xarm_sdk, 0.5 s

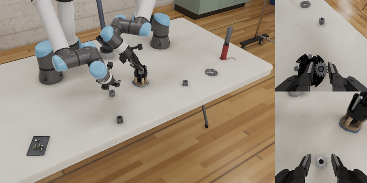R 419 -184 83, -46 45 -76, 71 71 -1, 47. L 415 8 135, 32 55 -77, 87 -50 0, 32. Camera 1531 -727 985, -66 43 -61, 54 84 1
right.set_servo_cartesian([419.3, -183.7, 82.8, -179.6, -40.1, 134.7])
right.set_gripper_position(464)
left.set_servo_cartesian([414.6, 7.5, 135.2, 179.8, -39.7, 60.2])
left.set_gripper_position(314)

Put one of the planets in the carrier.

right.set_servo_cartesian([419.4, -183.7, 83.0, -179.6, -40.1, 134.7])
left.set_servo_cartesian([414.7, 7.6, 123.2, 179.7, -39.6, 60.2])
left.set_gripper_position(203)
